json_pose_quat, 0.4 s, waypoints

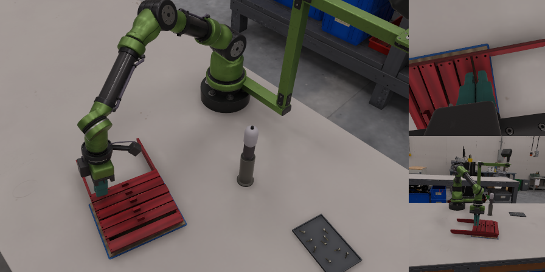R 545 109 78, 13 -3 -99, -26 -97 0, 6. Camera 744 731 910, -45 -51 -73, -75 67 0
{"arm": {"position": [0.545, 0.109, 0.078], "rotation": [0.007, 0.989, -0.129, 0.069], "gripper": 0.006}}

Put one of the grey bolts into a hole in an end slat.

{"arm": {"position": [0.545, 0.111, 0.073], "rotation": [0.007, 0.989, -0.128, 0.070], "gripper": 0.000}}
